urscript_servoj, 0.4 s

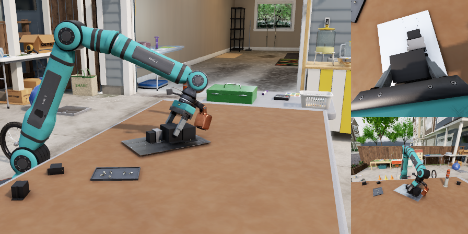R joints -8 19 95 -19 93 -32, 723 19 51, -39 -39 -83, -70 72 -1, 77. Camera 1116 -1372 475, -25 94 -25, 97 26 0
servoj([-0.1396, 0.3310, 1.6656, -0.3370, 1.6263, -0.5624])
rq_move(77)

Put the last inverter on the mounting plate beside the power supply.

servoj([-0.1390, 0.3359, 1.6742, -0.3373, 1.6140, -0.5593])
rq_move(100)
